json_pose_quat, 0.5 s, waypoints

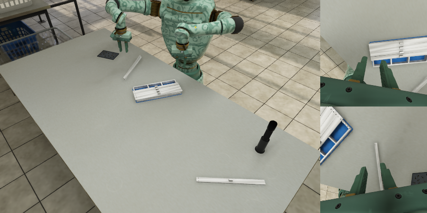R 540 -249 226, 0 0 -100, 22 -98 0, 30. L 551 150 226, 0 0 -100, 37 -93 0, 30. Base. Camera 1587 531 965, -64 -32 -70, -44 90 -1
{"right": {"position": [0.540, -0.249, 0.226], "rotation": [0.000, -0.994, -0.108, 0.000], "gripper": 0.030}, "left": {"position": [0.551, 0.150, 0.226], "rotation": [0.000, -0.982, -0.191, 0.002], "gripper": 0.030}, "base": [0.000, 0.000, 0.000]}

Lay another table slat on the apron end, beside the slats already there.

{"right": {"position": [0.540, -0.250, 0.226]}, "left": {"position": [0.551, 0.150, 0.227]}, "base": [0.033, 0.047, -0.112]}
